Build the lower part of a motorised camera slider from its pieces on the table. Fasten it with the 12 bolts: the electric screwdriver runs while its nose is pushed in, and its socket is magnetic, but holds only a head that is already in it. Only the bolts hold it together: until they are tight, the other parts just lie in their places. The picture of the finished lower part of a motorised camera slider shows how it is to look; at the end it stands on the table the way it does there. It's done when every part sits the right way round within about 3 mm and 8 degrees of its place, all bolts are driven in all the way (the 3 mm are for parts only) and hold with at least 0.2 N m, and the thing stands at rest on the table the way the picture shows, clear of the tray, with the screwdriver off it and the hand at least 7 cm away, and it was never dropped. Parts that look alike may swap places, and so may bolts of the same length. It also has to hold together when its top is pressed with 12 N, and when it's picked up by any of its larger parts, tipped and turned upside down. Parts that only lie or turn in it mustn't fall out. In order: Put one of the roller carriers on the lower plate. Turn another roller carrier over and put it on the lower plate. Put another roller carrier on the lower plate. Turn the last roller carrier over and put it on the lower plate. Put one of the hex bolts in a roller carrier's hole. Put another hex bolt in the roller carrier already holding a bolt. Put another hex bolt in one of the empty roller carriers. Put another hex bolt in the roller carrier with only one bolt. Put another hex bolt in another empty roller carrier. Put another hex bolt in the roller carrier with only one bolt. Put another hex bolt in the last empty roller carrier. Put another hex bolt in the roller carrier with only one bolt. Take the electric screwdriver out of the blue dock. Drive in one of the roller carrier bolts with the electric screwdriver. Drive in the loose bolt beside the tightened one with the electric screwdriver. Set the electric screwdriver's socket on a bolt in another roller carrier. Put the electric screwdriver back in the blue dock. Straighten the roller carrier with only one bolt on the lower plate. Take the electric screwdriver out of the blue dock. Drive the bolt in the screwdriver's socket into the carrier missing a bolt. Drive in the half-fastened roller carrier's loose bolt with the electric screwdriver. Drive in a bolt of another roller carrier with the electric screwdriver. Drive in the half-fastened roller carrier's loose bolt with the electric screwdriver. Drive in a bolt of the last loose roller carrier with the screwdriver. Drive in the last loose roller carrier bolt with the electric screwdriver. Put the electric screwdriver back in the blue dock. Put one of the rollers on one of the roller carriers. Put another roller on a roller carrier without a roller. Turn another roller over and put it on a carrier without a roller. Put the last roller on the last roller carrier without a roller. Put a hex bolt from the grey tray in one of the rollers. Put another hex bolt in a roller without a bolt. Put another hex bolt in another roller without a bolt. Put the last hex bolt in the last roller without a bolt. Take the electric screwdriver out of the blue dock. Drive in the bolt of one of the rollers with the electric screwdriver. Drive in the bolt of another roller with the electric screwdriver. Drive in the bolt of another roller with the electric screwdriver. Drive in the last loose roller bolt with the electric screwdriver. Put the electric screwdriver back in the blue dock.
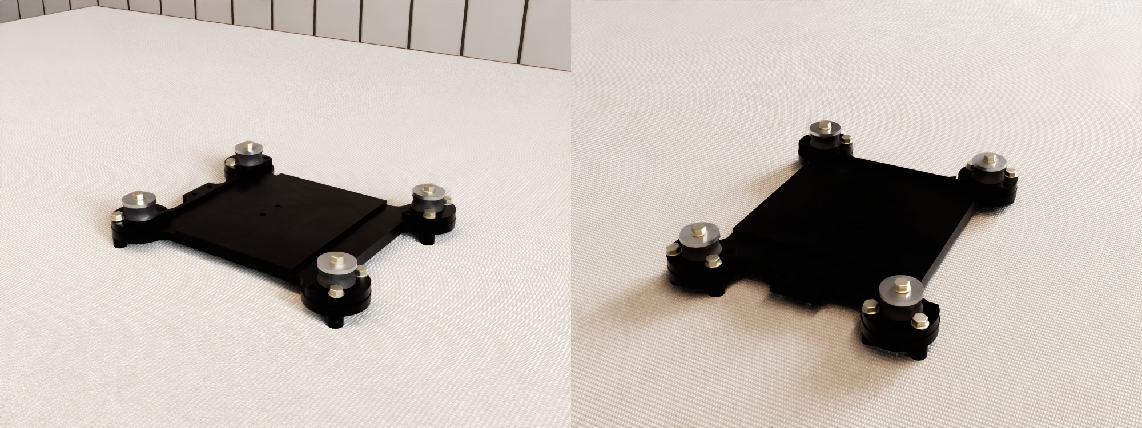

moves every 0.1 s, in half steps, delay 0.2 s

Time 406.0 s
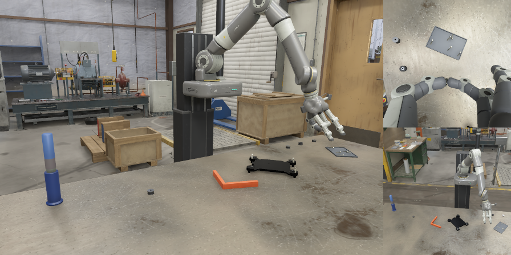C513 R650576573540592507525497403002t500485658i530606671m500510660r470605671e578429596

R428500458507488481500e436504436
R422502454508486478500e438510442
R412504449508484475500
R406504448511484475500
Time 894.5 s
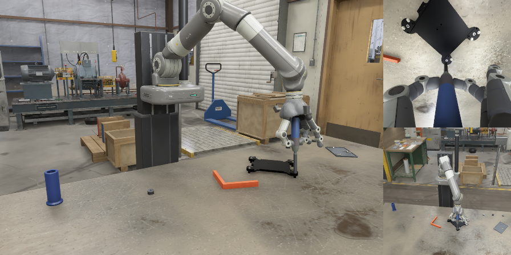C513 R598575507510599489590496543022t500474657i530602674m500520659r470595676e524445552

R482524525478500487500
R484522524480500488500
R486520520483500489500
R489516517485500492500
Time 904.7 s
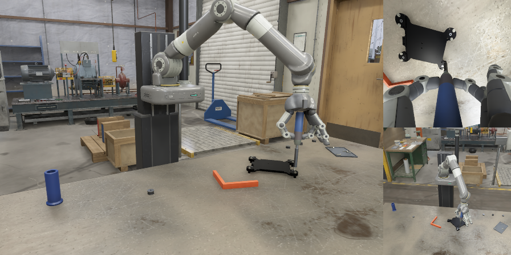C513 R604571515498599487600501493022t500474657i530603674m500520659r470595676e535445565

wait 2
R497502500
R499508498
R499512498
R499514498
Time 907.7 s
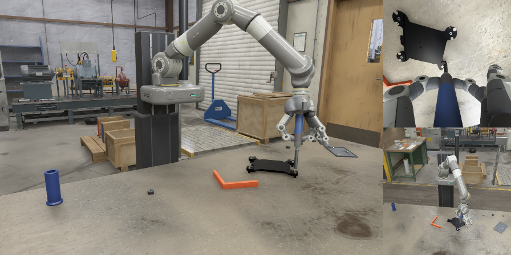C513 R604573514499599486600500493022t500474657i530603674m500520659r470595676e536446564

R499514498
hold
R497514500
hold
hold
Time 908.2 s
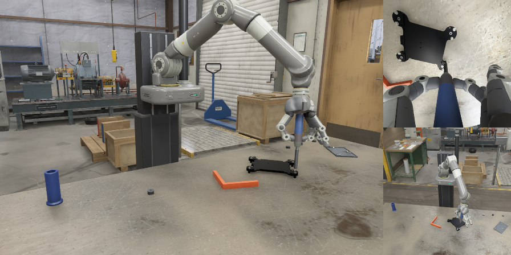C513 R604573514499599486600500493022t500474657i530603674m500520659r470595676e536446564

hold
R497510500
R497504500
R496500498503500500500
R496498495506500498500
R495500491510500497500
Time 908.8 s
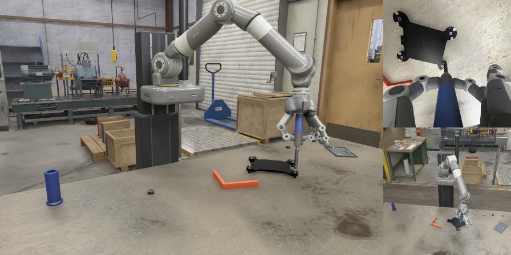C513 R604572514499599487600501493022t500474657i530603674m500520659r470595676e535446564

R494500484513500497500
R493500482515500496500
R494500484513500494500
R495500488509500495500
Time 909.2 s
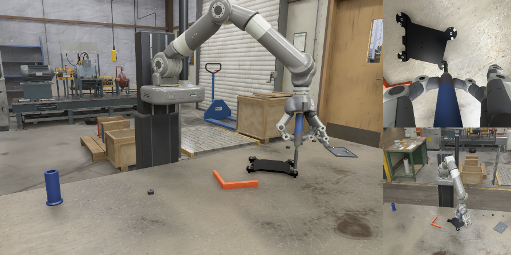C513 R603572512501600496600499493022t500474657i530603674m500520659r470595676e532447558

R498500494504500499500
hold
hold
hold
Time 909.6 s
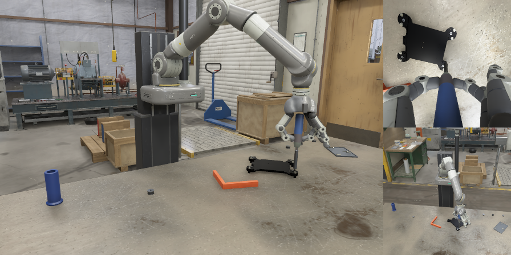C513 R602572510503600500600497492022t500474657i530603674m500520659r470595676e530448555

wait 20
R500502500
R500504500
R498508501
R500510503
hold
R500508500
R500510500
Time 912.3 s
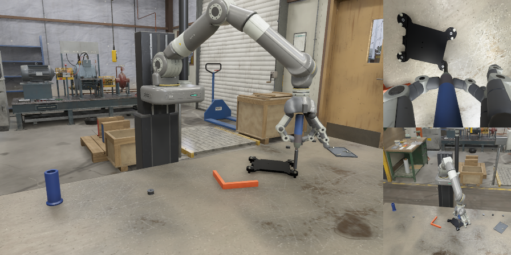C513 R602572510503600500600497492022t500474657i530603674m500520659r470595676e531448555

R500510500
hold
R500510500
hold
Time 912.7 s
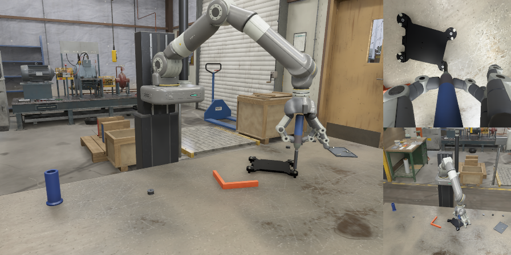C513 R602573511503600500600497492022t500474657i530603674m500520659r470595676e531449555

R499510498
hold
R500510500
R500512500
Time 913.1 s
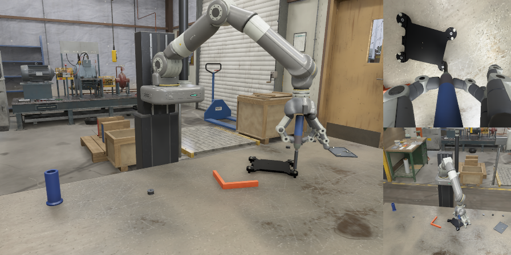C513 R602573510503600500600497492022t500474657i530603674m500520659r470595676e531449555

hold
hold
hold
hold
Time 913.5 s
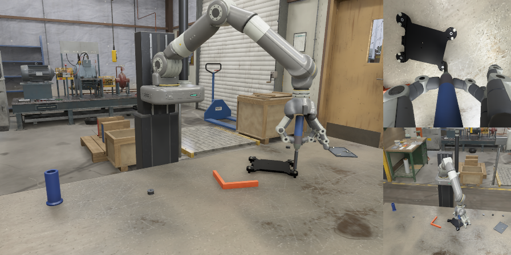C513 R602574510503600500600497492022t500474657i530603674m500520659r470595676e531449555

hold
R498510501
hold
R500510500
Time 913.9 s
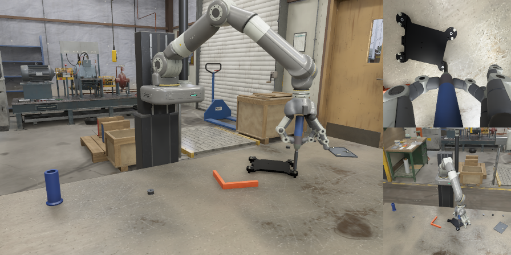C513 R602574510503600500600497492022t500474657i530603674m500520659r470595676e531449555

hold
R500512500
R500518500
R500522500
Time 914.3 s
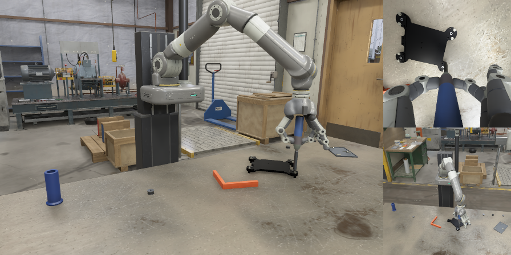C513 R602574510503600500600497492022t500474657i530603674m500520659r470595676e531450555

R497524500
R497526500m500476487
hold
R498526501
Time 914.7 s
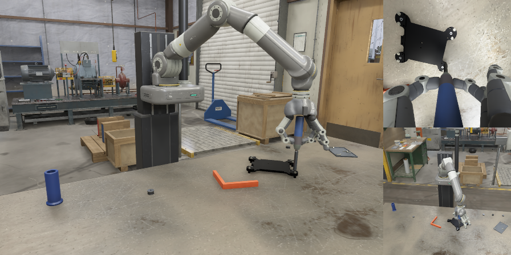C513 R602574510503600500600497492022t500474656i530603674m500520659r470595676e531450554

R498528501
hold
R497528500
R497530500
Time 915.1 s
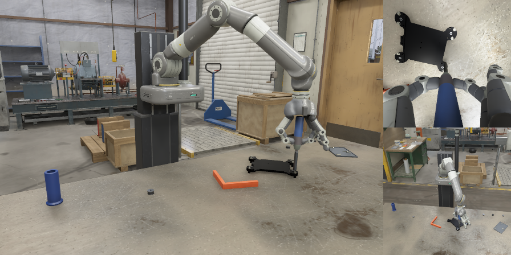C513 R602575510503600500600497492022t500474656i530603674m500520659r470595676e531450554

hold
hold
hold
hold
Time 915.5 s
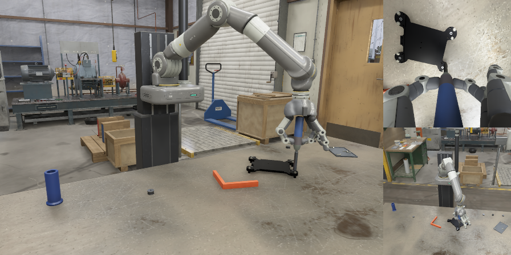C513 R602575510503600500600497492022t500474656i530603674m500520659r470595676e531450554

R498528501
hold
hold
hold
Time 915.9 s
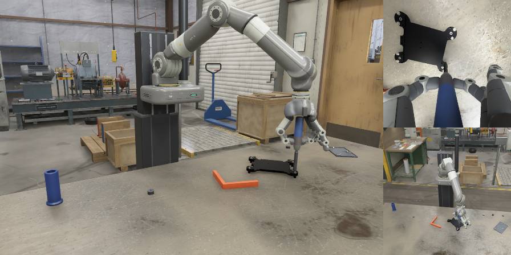C513 R602575510503600500600497492022t500474656i530603674m500520659r470595676e531450554

hold
hold
hold
hold
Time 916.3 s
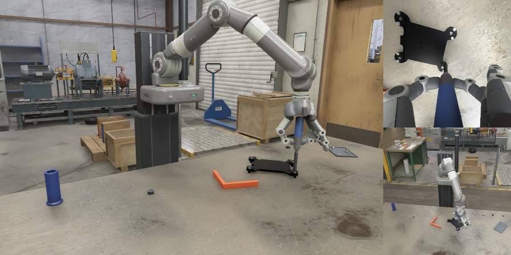C513 R602575510503600500600497492022t500474656i530603674m500520659r470595676e531450554

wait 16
R498528501499500498500
R491526508494500492500
R485522513487498488500
R480522517483498483500
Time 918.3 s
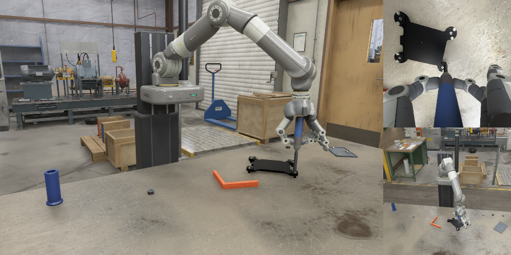C513 R602575510503600499600497492022t500474656i530603674m500520659r470595676e531450554

R479520518482500481500
R480520520482500481500
R480522520482500481500
R480522520482500481500
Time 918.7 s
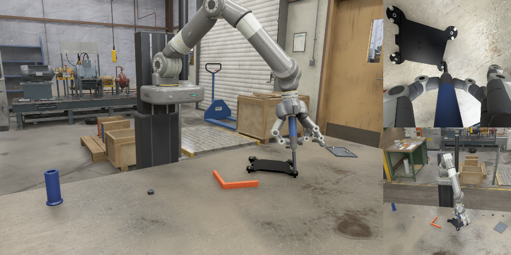C513 R599575513515598488599484494022t500474656i530603674m500520659r470595676e527440560

R480522520482500481500
R480520520483500483500
R481516518484500484500
R489506512491500489500
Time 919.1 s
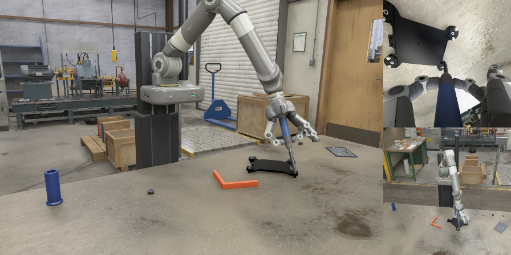C513 R595576517528593475595470498022t500474656i530603674m500520659r470595676e526434569

R497496505497500497500
R500492500
R502492499
R500492500
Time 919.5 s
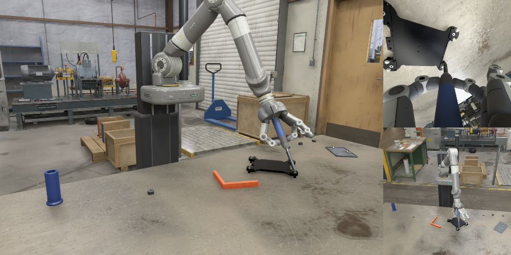C513 R593576520536588468593462500023t500474657i530603674m500520659r470595676e529431577

R500494500
hold
hold
hold
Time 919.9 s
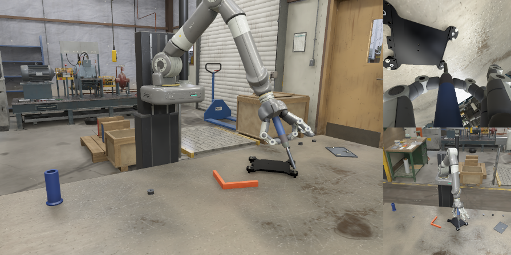C513 R593575520536588468593462500023t500474657i530603674m500520659r470595676e528431577

hold
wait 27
R502494499503500503500
R508482491508500509500
R507464481514502514500
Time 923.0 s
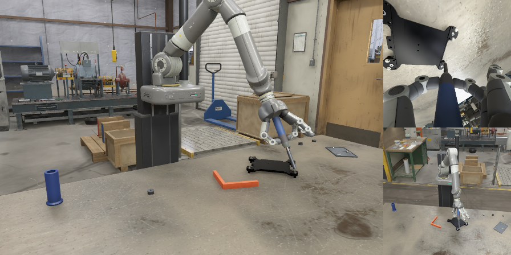C513 R593575520535588468593463500023t500474657i530603674m500520659r470595676e528431577

R491446474520510517500
R467438470519516516500
R441440474512522511500
R423448476507526505500
